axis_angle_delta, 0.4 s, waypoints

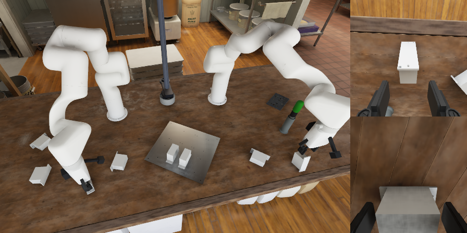R 500 -469 807, 0 0 -100, 94 34 0, 89. L 613 532 890, 0 0 -100, 4 -100 0, 55. Camera 989 -172 1624, -68 16 -71, 22 98 0

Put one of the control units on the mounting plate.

right position: 0.0 0.0 0.0; rotation: 0.81 -0.07 -0.58 0.6; gripper: 4.9
left position: 0.0 0.0 0.0; rotation: -0.16 -0.05 -0.99 0.8
